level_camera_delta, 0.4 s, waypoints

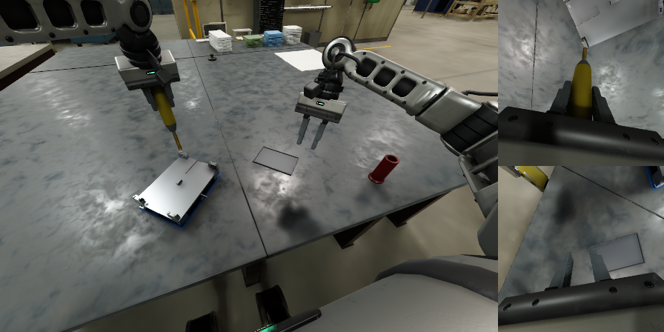R 163 308 379, -18 94 -30, -85 0 52, 30. L -232 226 442, -15 95 28, -88 0 -48, 34. Base. Head -18 47. Camera 462, 0 73 68, 100 0 0

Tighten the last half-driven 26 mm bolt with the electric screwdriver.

R500500500 L497499501500500500466 B500500500 E500500
